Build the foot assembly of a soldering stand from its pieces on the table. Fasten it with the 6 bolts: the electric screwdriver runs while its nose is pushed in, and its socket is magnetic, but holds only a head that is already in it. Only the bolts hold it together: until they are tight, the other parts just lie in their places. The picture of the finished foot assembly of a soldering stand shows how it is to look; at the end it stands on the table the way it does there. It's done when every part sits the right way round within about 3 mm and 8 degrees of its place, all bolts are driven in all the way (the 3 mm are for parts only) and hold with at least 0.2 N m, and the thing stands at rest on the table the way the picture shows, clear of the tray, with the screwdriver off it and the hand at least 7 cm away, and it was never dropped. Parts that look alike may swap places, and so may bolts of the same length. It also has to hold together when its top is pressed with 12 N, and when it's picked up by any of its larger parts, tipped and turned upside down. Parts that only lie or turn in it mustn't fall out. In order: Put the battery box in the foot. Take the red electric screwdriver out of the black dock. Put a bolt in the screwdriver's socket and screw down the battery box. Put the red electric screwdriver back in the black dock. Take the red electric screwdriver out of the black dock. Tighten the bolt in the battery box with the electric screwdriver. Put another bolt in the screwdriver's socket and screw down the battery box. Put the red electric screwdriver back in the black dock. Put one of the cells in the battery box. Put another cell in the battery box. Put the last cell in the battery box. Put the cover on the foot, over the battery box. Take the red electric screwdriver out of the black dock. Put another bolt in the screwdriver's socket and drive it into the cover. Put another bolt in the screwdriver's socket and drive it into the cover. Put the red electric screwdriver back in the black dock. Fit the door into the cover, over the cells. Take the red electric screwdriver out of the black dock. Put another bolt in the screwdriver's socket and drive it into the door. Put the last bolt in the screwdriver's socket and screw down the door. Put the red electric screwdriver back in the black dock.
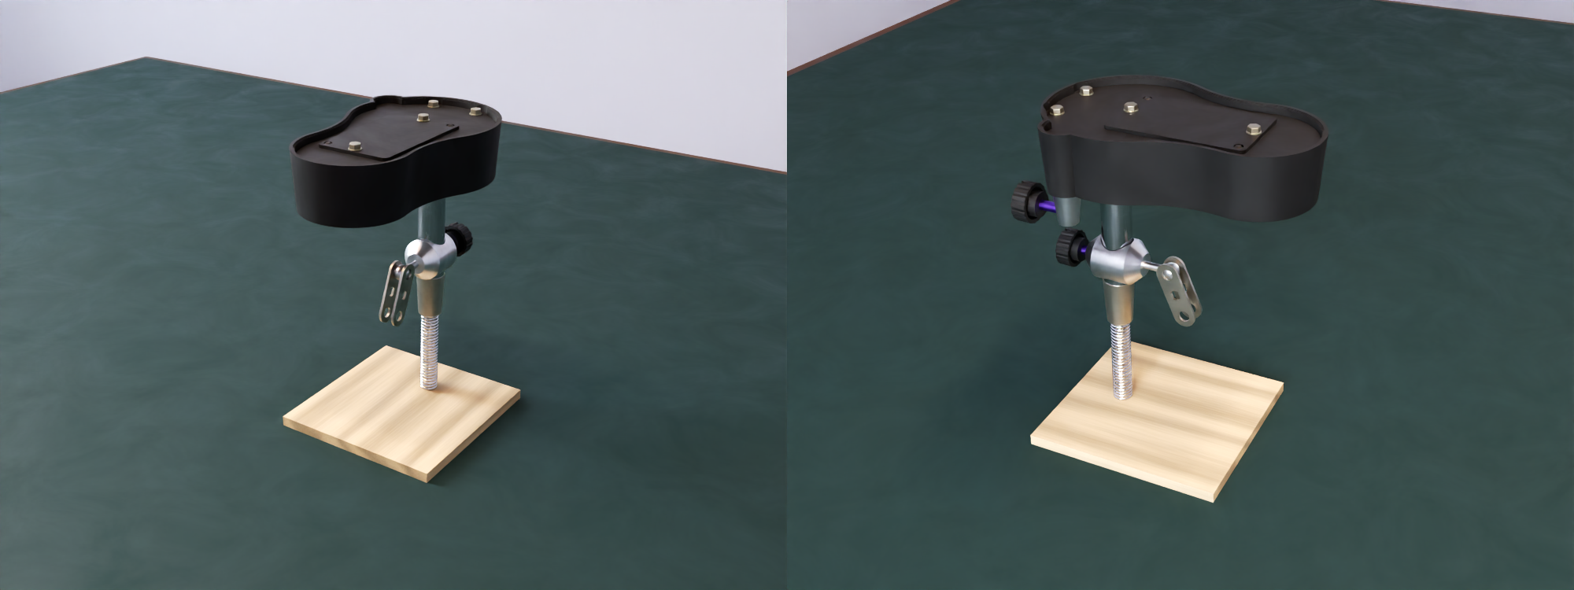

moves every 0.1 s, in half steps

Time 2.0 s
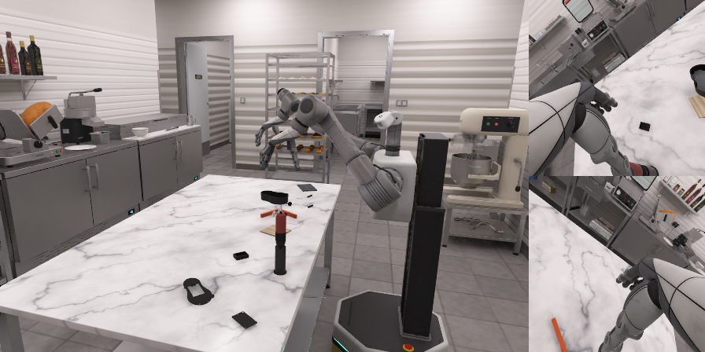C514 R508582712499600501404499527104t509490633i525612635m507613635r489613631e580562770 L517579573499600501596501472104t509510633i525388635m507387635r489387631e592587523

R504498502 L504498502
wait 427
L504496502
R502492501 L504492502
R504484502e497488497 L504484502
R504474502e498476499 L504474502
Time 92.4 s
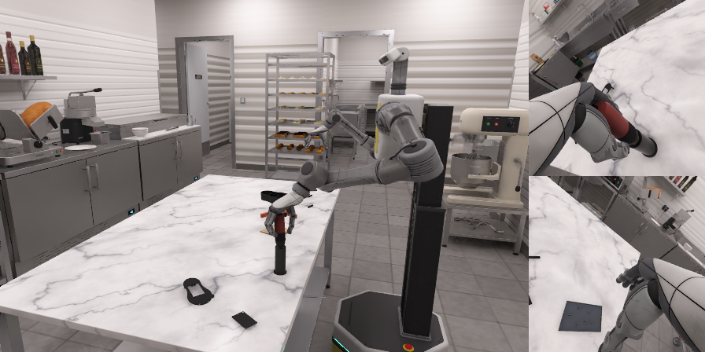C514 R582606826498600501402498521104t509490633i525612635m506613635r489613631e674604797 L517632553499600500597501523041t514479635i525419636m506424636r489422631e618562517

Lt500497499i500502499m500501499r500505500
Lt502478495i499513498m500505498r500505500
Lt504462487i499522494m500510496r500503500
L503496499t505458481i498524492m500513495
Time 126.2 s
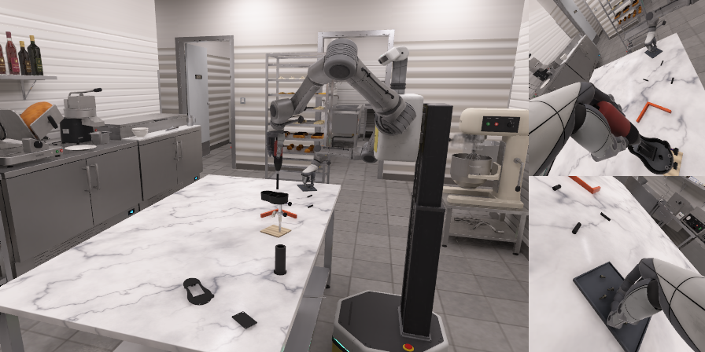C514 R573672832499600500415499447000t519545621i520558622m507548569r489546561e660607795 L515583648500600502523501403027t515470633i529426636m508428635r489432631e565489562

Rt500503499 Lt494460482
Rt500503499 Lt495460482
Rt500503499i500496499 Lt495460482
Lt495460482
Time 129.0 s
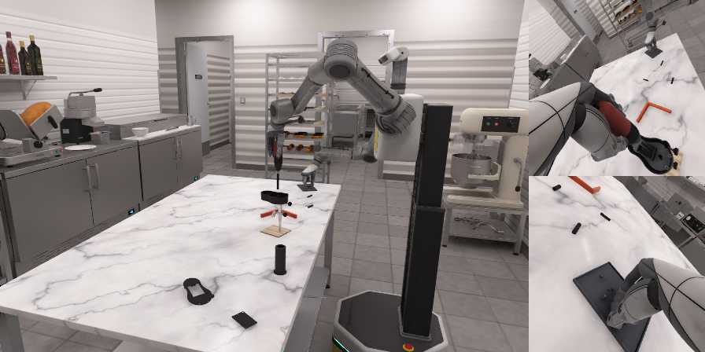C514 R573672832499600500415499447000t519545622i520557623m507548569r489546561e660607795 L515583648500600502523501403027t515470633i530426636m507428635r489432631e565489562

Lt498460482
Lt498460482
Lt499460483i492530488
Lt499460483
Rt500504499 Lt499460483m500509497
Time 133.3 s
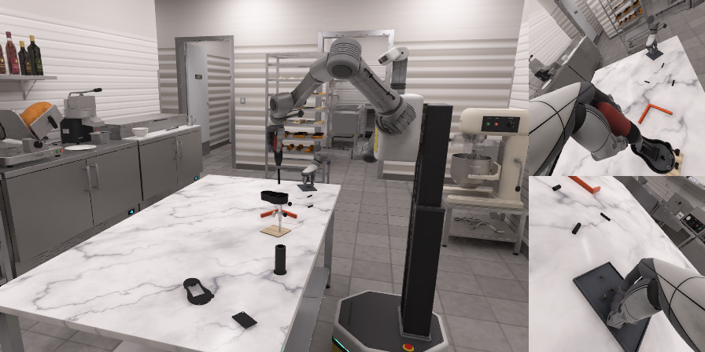C514 R573672832499600500415499447000t519545622i520557623m507548569r489546561e660607795 L515575648500600502523502403026t515470633i527425636m506430635r489432631e567488559

L503438497t503460482
L503440497t503460482
L503448499t503460482
L500462500t503460482
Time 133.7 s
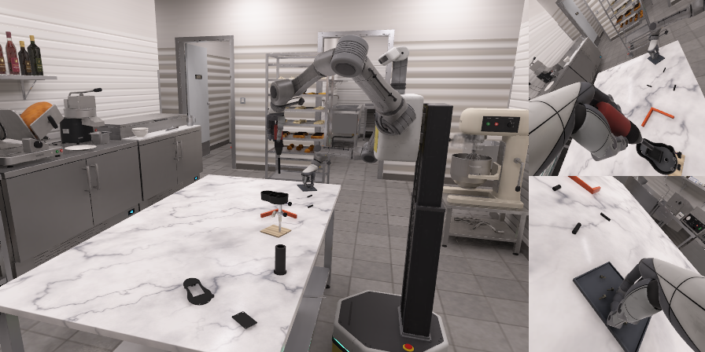C514 R573672832499600500415499447000t519545622i520557623m507548569r489546561e660607795 L515564647500600502523502403026t515470633i527425636m506430635r489432631e571486557

L500478500t503460482
Lt503460482
L503496499t503460482
Lt503460482
Lt503460482
Lt503460482
Lt503460482
Lt503460482
L502496496t503460482
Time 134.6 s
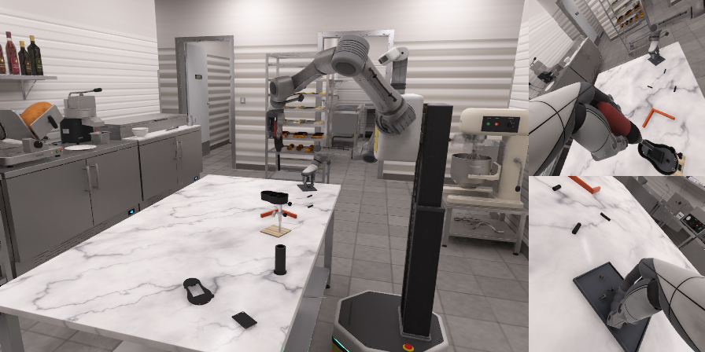C514 R573672832499600500415499447000t519545622i520557623m507548569r489546561e660607795 L515561648500600502523501403026t515470633i527425636m506430635r489432631e571486557

L501494492t503461482
L501490487500498500500t503461482
L500488480500496500500t503461482
L498486471500494500500t503460482i494534485e512498488
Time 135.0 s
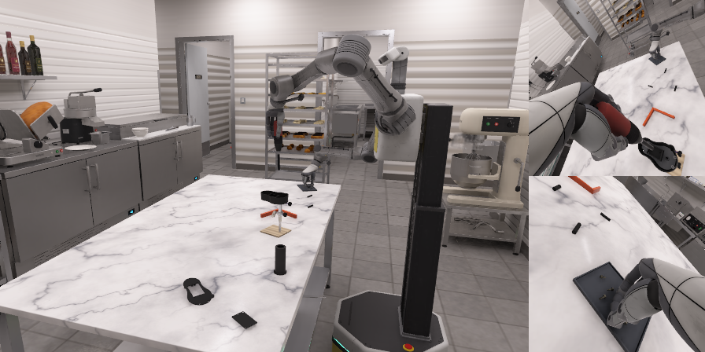C514 R573672832499600500415499447000t519545622i520557623m507548569r489546561e660607795 L515560645500600501525501403026t515470633i527425636m506430635r489432631e572486555

L497484463500492500500t503460482
L499482458500490500500t503460483i493534485e522498481
L499480453500490500500t503460483i491534485
L499480449500488500500t504460483m500507498e527500475
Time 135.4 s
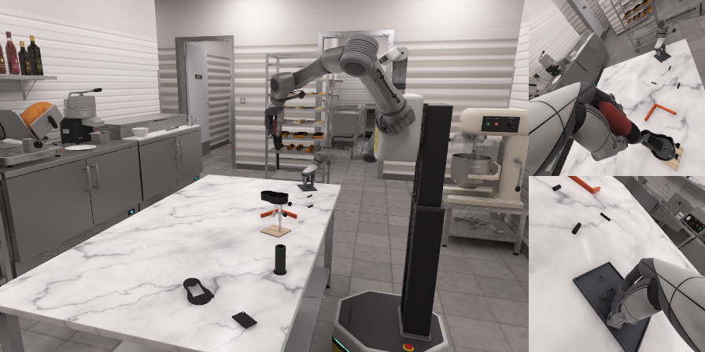C514 R573672832499600500415499447000t519545622i520557623m507548569r489546561e660607795 L514557637500600502531502405025t515470634i531426635m507430635r489432631e577486550

L500480447501486498500t504460482i490534485m500506498
L502480446500486500500t504460482e530504472
L504482443500488500500t504460482m500507497e533508471
L508484444500488500500t504460482i494534485
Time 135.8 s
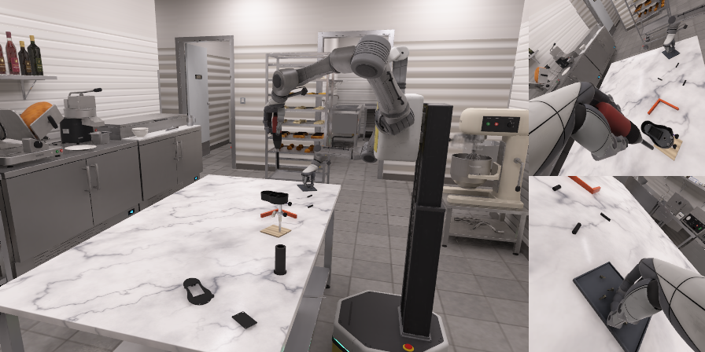C514 R573672832499600500415499447000t519545622i520557623m507548569r489546561e659607795 L513554626500600503540502408026t515470634i527425636m506430635r489432631e585488542

L509488445500486500500t504460482e532518468
L511490446498486499500t504460482
L514492449498488499500t504460482e528528467
L517498453501490498500t504460482e525536465
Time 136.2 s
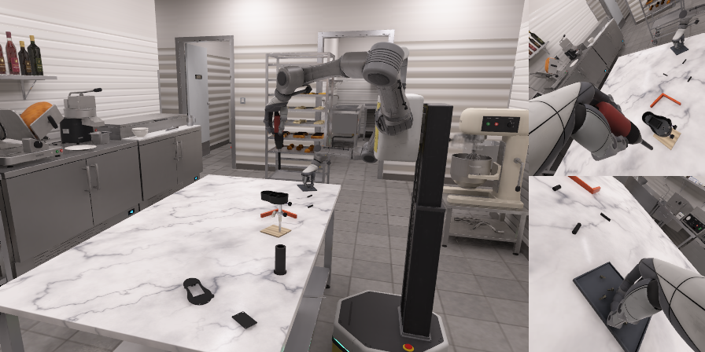C514 R573672832499600500415499447000t519545622i520557623m507548569r489546561e659607795 L515553615500600503549502413026t515470634i528425636m506430635r489432631e592495534

L517502457501490498500t504460482
L519506463500490500500t504460482
L521510468500492500500t504460482e506588461
L524516476t504460482e498602466
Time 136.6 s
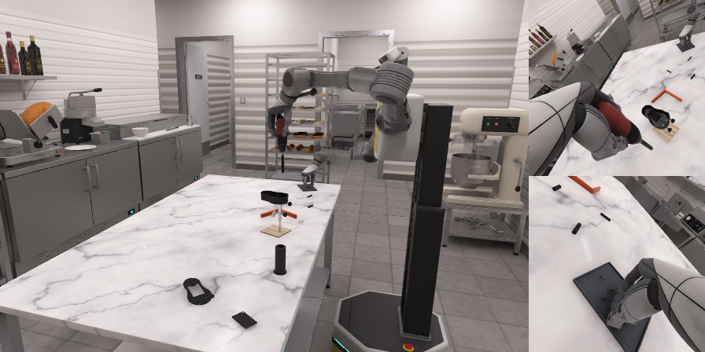C514 R573672832499600500415499447000t519545622i520557623m507548569r489546561e659607795 L519555607500600504555503416026t515470634i527425636m506430635r489432631e595511525

L522518486500498500500t504460482
L517516492t504460482e510514493
L512508499t504460482e514466504
L510504502t505460482e512454508
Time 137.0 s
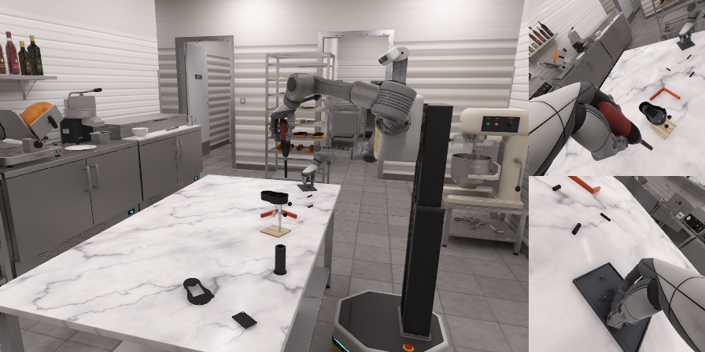C514 R572672832499600500415499447000t519545622i520557623m507548569r489546561e659607795 L521559605500600504555503417026t515470634i527425636m506430635r489432631e597519522

L511506505t505460482
L509508504501502498500t505460482e497502501
L504508502t505460482e488528497
L501506503t505460482e480548495
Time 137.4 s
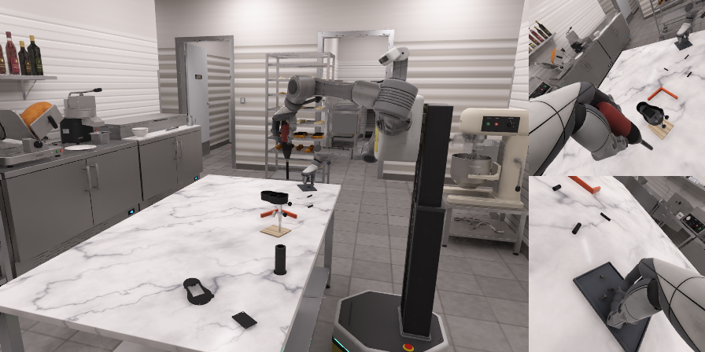C514 R573672832499600500415499447000t519545622i520557623m507548569r489546561e659607795 L522561606501600504555503416026t515470634i527425636m506430635r489432631e597520522

L502506505500502500500t505460482e471570496
L503506508500504500500t505460482e471568500
Re500500500 L502506510t505460482e494488504
L501504507t505460482e516408509
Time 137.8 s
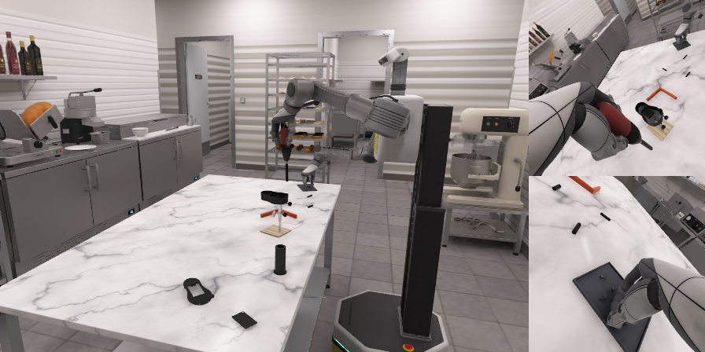C514 R572672832499600500415499447000t519545622i520557623m507548569r489546561e660608795 L522563607501600504553503415026t515470634i527425636m506430635r489432631e593529521

R504498502499500502500 L501500507500502500500t505460482e519384517
L500502509t505460482
L499502508502502501500t505460482e496476509
L497500507t505460482e488506501
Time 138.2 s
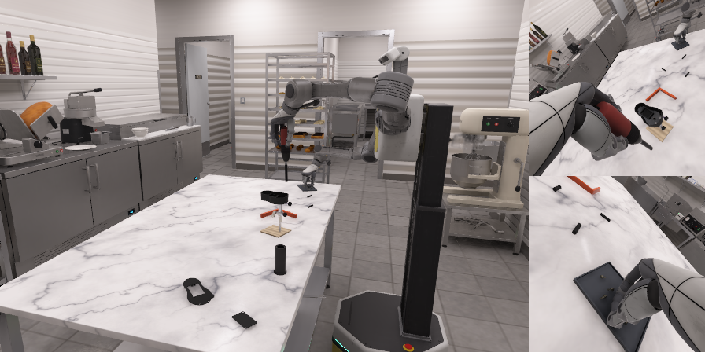C514 R573672832498600499415498448000t519545622i520557623m507548569r489546561e660607795 L521564609501600504552503415026t515470634i527425636m506430635r489432631e595514524

L497502507502502501500t505460482e487498505
L497502507t505460482
R503500499 L497504512500502500500t505460482
Rt501503499 L492506518500504500500t505460482
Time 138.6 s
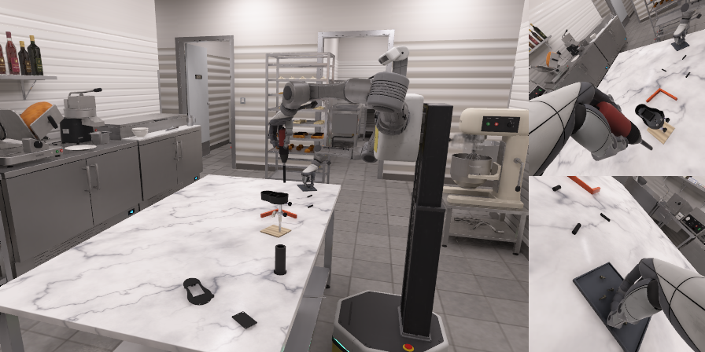C514 R573672832498600500415498448000t519545622i520557623m507548569r489546561e660607795 L520566611501600504551503414026t515470634i527425636m506430635r489432631e592515524

Rt501503499 L481510529502506501500t505460482
Rt501503499 L472510538502506501500t505460482
Rt501503499 L468510551500508500500t505460482
Rt501503499 L467506564500508500500t505460482
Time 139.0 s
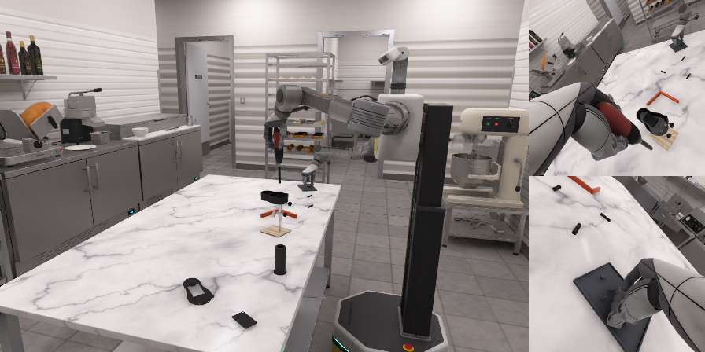C514 R572672832498600500415498447000t519545622i520557623m507548569r489546561e660607795 L514568619502600505547503412026t515470634i527425636m506430635r489432631e578534527

Rt501503499 L466504575502508501500t505460482e412562555
Rt501503499 L469500583502510501500t505460482
Rt502503499 L471496588502512501500t505460482
Rt502503499 L475492594502512501500t505460482
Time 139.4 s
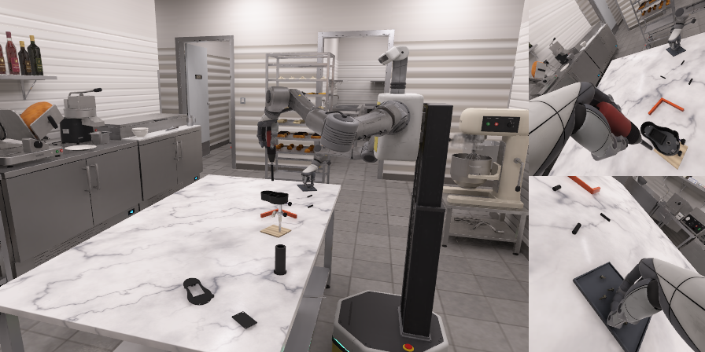C514 R573672832498600500415498448000t519545622i520557623m507548569r489546561e660607795 L506570636503600505540503409026t515470634i527426636m506430635r489432631e560545540

Rt502503499 L481486597502512501500t505460482
Rt502503499 L486482595502510501500t505460482e432512579
Rt502503499 L492480591502510501500t505460482
Rt502503499 L496480586502510501500t505460482
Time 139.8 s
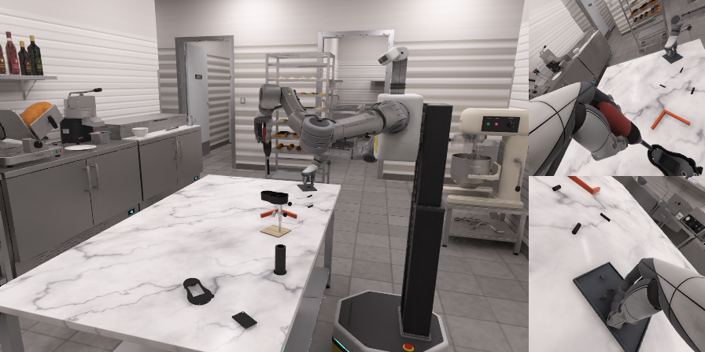C514 R573672832498600500415498448000t519545622i520557623m507548569r489546561e660607795 L503567656504600504533503406026t515470634i527426636m506430635r489432631e545549557

Rt502503499 L500480579504510502500t505460482
Rt502503499 L503480571502508501500t505460482e463494562
Rt502503499 L505480562502506501500t505460482
Rt502503499 L507480553502506501500t505460482
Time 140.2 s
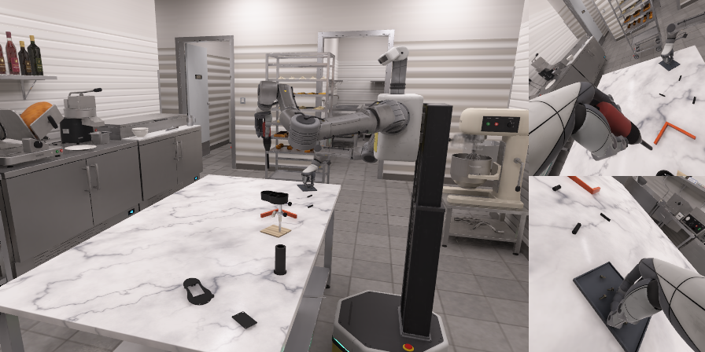C514 R573672832498600499415498448000t519545622i520557623m507548569r489546561e660607795 L502564672504600505527503404026t515470634i527426636m507430635r489432631e537548570

Rt502503499 L506484545502506501500t505460482
Rt502503499 L506486536t505460482
Rt502503499 L505488524502502501500t505460482
Rt502503499 L505490513t505460482
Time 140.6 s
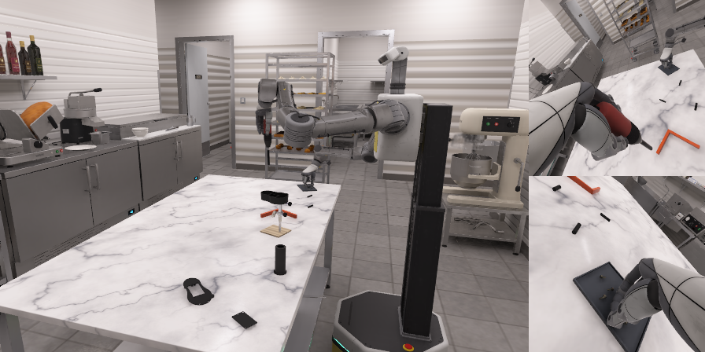C514 R573672832498600499415498448000t519545622i520557623m507548569r489546561e660607795 L503562681504600505524504403026t515470634i527426636m507430635r489432631e533547578

Rt502503499 Lt505460482
Rt502503499 Lt505460482
Rt502503499 Lt505460482
Rt502503499 Lt505460482
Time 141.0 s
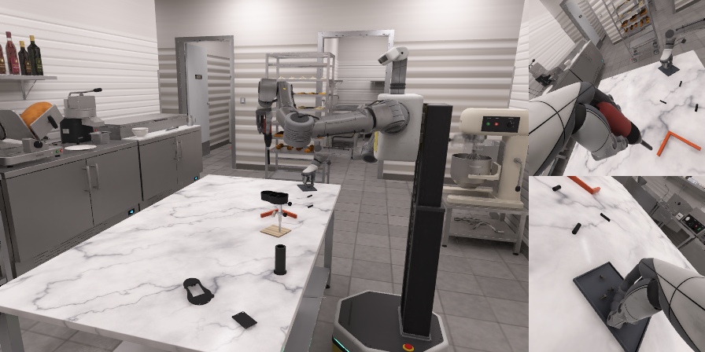C514 R573672832498600499415498448000t519545622i520557623m507548569r489546561e660607795 L503562681504600505524504403026t515470634i527426636m507430635r489432631e533547578

Rt502503499 Lt505460482
Rt502503499 Lt505460482
Rt502503499 Lt505460482
Rt502503499 Lt505460482
Rt502503499 Lt505460482
Rt502503499 Lt505460482
Rt502503499 Lt505460482
Rt502503499 Lt505460482
Rt502503499 Lt505460482
Rt502503499 Lt505460482
Rt502503499 Lt505460482
Rt502503499 Lt505460482
Rt502503499 Lt506460482
Rt502503499 Lt506460482
Rt502503499 Lt506460482
Rt502503499 Lt506460482
Rt502503499 L505490502499500497500t506460482
R501496498t502503499 L508484510500500496500t506460482e493486515
R501492498t502503499 L512480527501500494500t506460482
R502488496t502503499 L516480542500500491500t506460482
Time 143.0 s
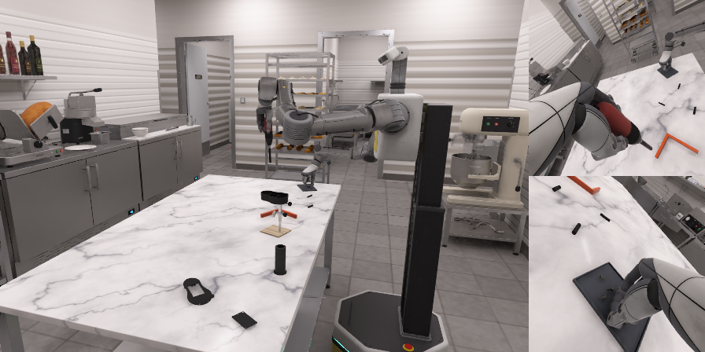C514 R573671832498600499415498448000t519545622i520557623m507548569r489546561e660606795 L505560684506600505524503403026t515470634i527426636m507430635r489432631e532545581

R499480487505502498500t502503499 L522490558499500488500t506460482
R493474473511502496500t502503499 L526506569498500486500t506460482
R487470450518504490500t502503499 L526528573498500486500t506460482
R485470432525504487500t502503499 L523546572499500487500t506460482
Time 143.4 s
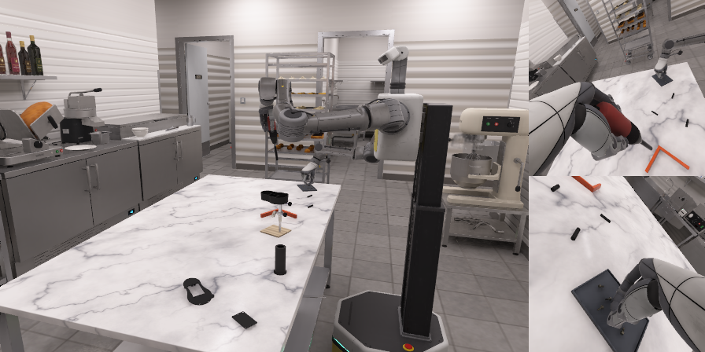C514 R571667827502600507414505449000t519545622i520557623m507548569r489546561e664607794 L509562699516599503524499403026t515470634i527426636m507430635r489432631e528545594

R479468414532504488500t502503499 L523560565500500485500t506460482
R476468402535504491500t502503499e501534468 L522570558500500485500t506460482
R476470397536504494500t502503499 L519578550499500487500t506460482
R477474395536500499500t502503499 L515582544499500487500t506460482
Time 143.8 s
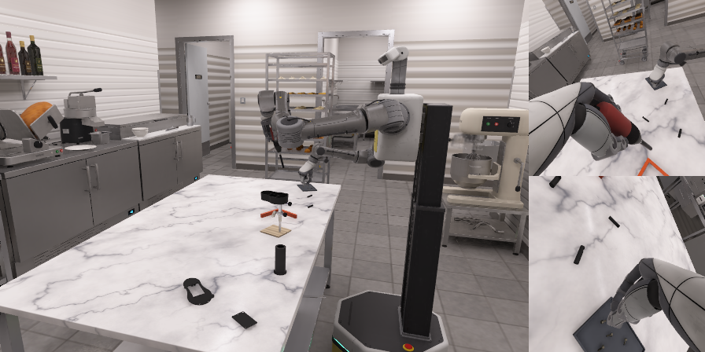C514 R567661809510595530413523456000t519545622i520557623m507548569r489546561e666613788 L514576712527596502523495403026t515470634i527426636m507430635r489432631e528554606

R478476398536496503500t502503499 L515586535499500487500t506460482
R480480399534494507500t502504499i500495498 L512590527499500487500t506460482
R482480400533492508500t502504499 L508584521499500487500t506460482
R479482401532488512500t503504498e484536447 L505576513499498488500t506460482
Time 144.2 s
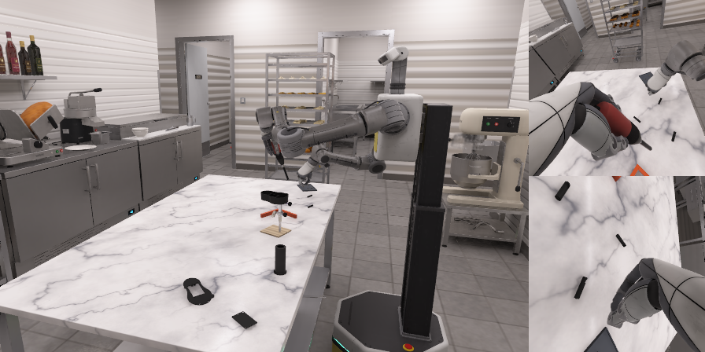C514 R562655789505585553414530459000t519545622i520557623m507548569r489546561e664620779 L516595719537593500522491403026t515470634i527426636m507430635r489432631e530564613

R481482401529486518500t503504498i501495497 L505568509500498491500t506460482
R483484400528484521500t503504498 L504560502501500494500t506460482
R486486399527480523500t503504498 L504548500500500496500t506460482
R484490399523478526500t503504498 L503536499t506460482
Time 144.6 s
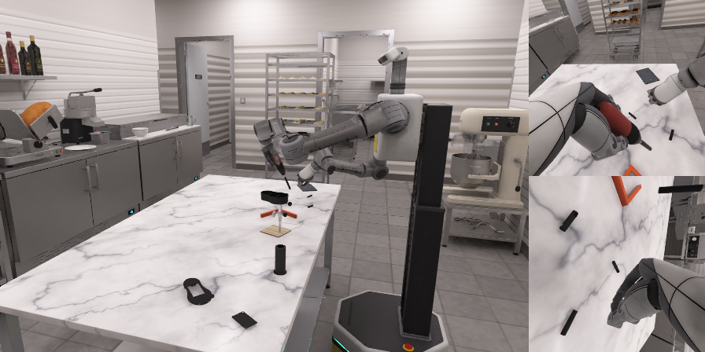C514 R557651769486571569414526456000t519545622i520556623m507548569r489546561e664627768 L517609721543590500522489403026t515470634i527426636m507430635r489432631e532571615

R483492400521474527500t503504499 L501524498t506460482e503508503
R483494400520472529500t503505499 L501514498t506460482
R483494400517470532500t503505499 L501504498t506460482
R483496400514468533500t502504498 Lt506460482
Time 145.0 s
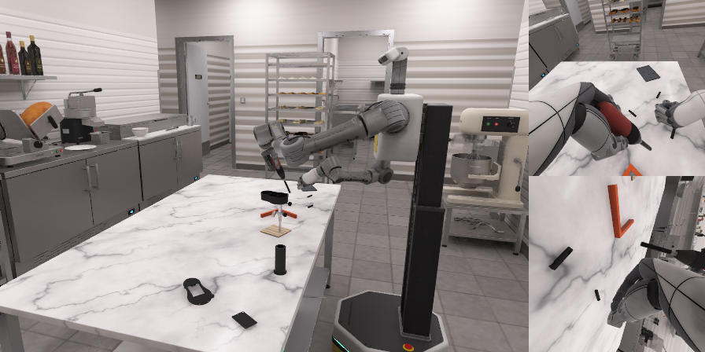C514 R552649748459556572419515443000t519546623i520557623m507548569r489546561e668631759 L517613721543590500522489403026t515470634i527426636m507430635r489432631e533573615

R483496402511466534500t502504498 L503496499t506460482
R482496404509466533500t502504498 Lt506460482
R483498411508466532500t502504498 Lt506460482
R484502418506466531500t502504498e510502483 Lt506460482
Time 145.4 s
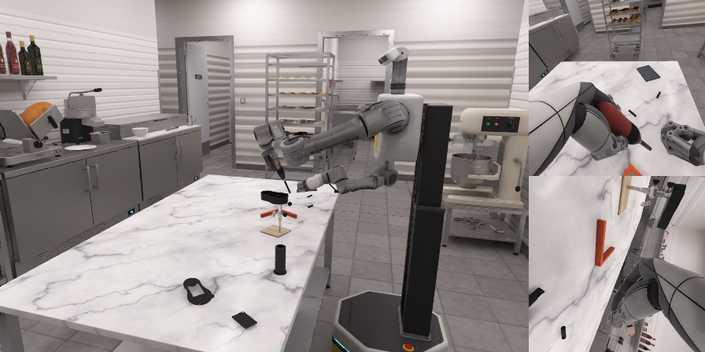C514 R547646727433538563432502426000t519546622i520557623m507548569r489546561e672632752 L517613721543591500522489403026t515470634i527426636m507430635r489432631e533573615

R487506431504470526500t502504498 Lt506460482
R492506446503476519500t502504499 Lt506460482
R494506464502482514500t502504499 Lt506460482
R496504479502488510500t502504499 Lt506460482
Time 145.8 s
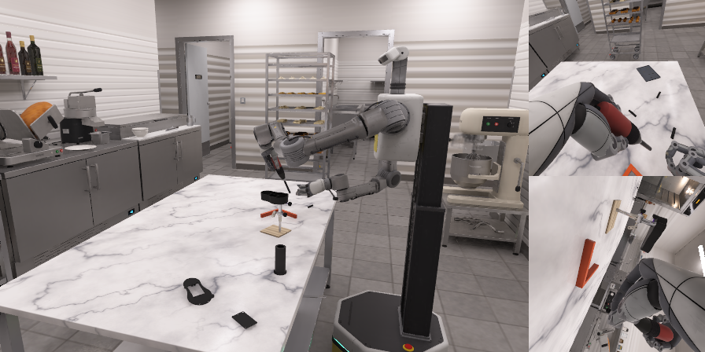C514 R544646715418526551446495416000t519546622i520557623m507548569r489546561e674633747 L517613721543591500522489403026t515470634i527426636m507430635r489432631e533573615

R498504490501492503500t502504498 Lt506460482
Rt502504498 Lt506460482
R502502501500498500500t502504498 Lt506460482
Rt502504499 Lt506460482
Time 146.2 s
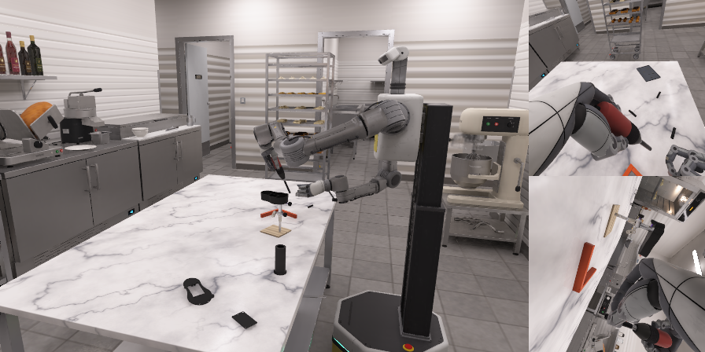C514 R543647713416524548449494414000t519546622i520557623m507548569r489546561e674633747 L517613721543591500522489403026t515470634i527426636m507430635r489432631e533573615

Rt502504499 Lt506460482
Rt502504499 Lt506460482
Rt502503498 Lt506460482
Rt502503498 Lt506460482
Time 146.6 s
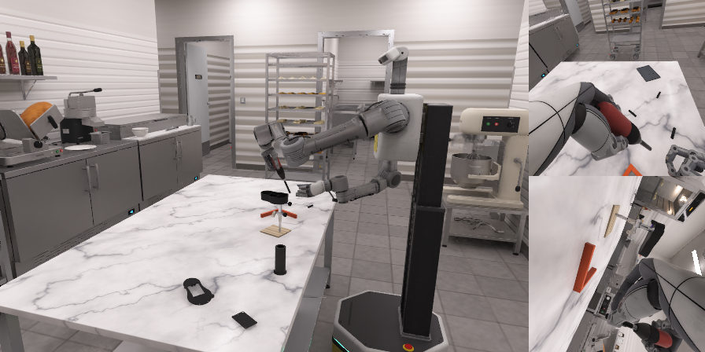C514 R544647713416524548449494414000t519546622i520557623m507548569r489546561e675633747 L517613721542591500522489403026t515470634i527426636m507430635r489432631e533573615

Rt502503498 Lt506460482
Rt502504499 Lt506460482
Rt502504499 Lt506460482
Rt502504499 Lt506460482
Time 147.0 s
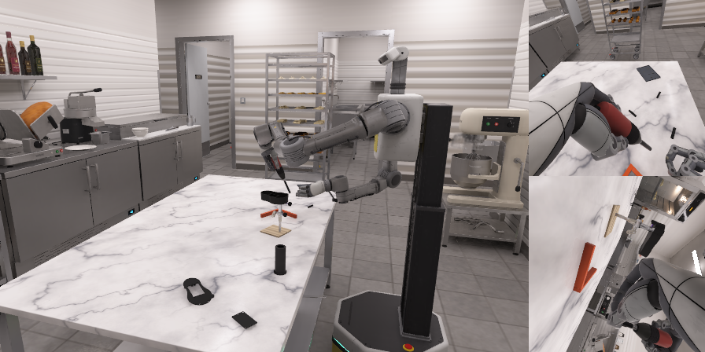C514 R544647713416524548449494414000t519546622i520556623m507548569r489546561e675633747 L517613721543591500522489403026t515470634i527426636m507430635r489432631e533573615

Rt502504499 Lt506460482
Rt502504498 Lt506460482
Rt502504498 Lt506460482
Rt502504498 Lt506460482
Rt502504499 Lt506460482
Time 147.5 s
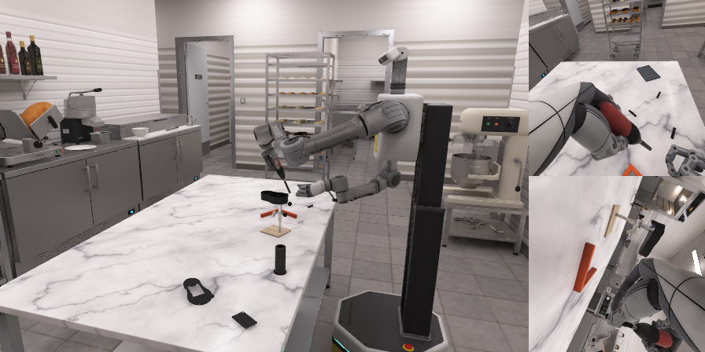C514 R544647713416524548449494414000t519546622i520556623m507548569r489546561e675633747 L517613721543591500522489403026t515470634i527426636m507430635r489432631e533573615

Rt502504499 Lt506460482
Rt502504499 Lt506460482
Rt502504498 Lt506460482
Rt502503498 Lt506460482
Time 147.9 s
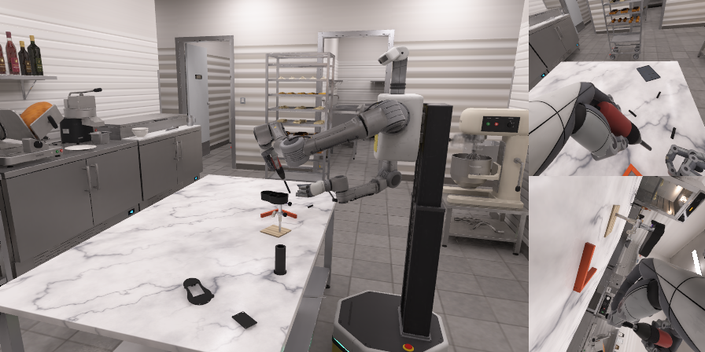C514 R544647713416524548449494414000t519546622i520557623m507548569r489546561e675633747 L517613721543591500522489403026t515470634i527426636m507430635r489432631e533573615

Rt502503498 Lt506460482
Rt502504499 Lt506460482
Rt502504499 Lt506460482
Rt502504499 Lt506460482
